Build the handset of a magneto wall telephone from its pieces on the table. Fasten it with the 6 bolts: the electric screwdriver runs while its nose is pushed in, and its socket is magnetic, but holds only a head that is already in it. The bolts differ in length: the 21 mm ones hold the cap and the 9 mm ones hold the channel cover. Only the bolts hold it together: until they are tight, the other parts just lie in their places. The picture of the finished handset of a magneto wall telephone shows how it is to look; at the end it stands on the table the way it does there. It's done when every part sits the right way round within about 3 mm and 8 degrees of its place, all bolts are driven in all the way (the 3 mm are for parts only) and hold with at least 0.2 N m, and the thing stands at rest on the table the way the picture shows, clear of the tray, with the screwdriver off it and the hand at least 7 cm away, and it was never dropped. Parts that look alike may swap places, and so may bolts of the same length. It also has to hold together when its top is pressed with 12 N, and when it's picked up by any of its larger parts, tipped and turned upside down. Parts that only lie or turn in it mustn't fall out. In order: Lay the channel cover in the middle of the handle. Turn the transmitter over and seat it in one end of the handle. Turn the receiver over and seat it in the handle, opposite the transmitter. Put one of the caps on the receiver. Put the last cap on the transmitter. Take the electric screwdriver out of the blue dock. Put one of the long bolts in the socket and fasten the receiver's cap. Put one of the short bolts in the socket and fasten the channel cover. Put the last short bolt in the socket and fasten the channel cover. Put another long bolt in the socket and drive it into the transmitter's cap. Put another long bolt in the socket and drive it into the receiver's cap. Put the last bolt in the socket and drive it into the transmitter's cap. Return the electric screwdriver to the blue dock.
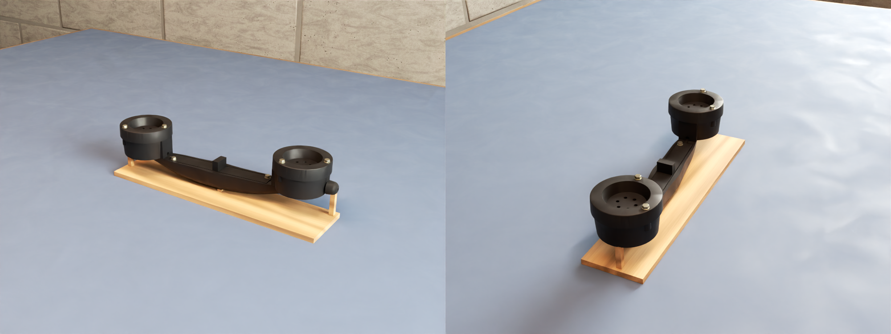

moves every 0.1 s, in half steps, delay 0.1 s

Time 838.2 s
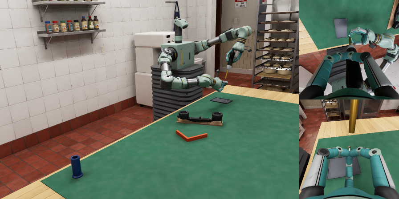C517 R639630753572534561543547423000t500493632i506505633m493504632e527607708 L656586757464593489485482403030t500491637i494483642m459503643e673541834

hold
hold
hold
hold
hold
hold
hold
hold
hold
hold
hold
hold
Ri496496496
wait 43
L499498504
L497508505
L495520505
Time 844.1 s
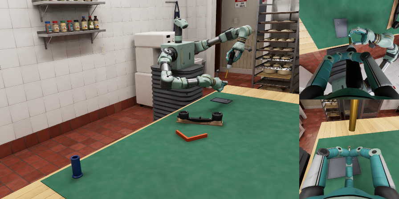C517 R639630753572534561543547423000t500493632i506505633m493504632e527607708 L657586757464593489485482403030t500491637i494483642m459503643e672540834

L493530505
L490530503
L490526501
L492518501
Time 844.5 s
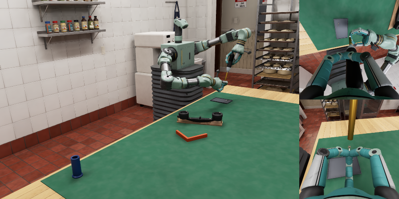C517 R639630753572534561543547423000t500493632i506505633m493504632e527607708 L655591757464593489485482403030t500491637i494483642m459503643e674543834

L494510503
R498494502
L499498504
hold
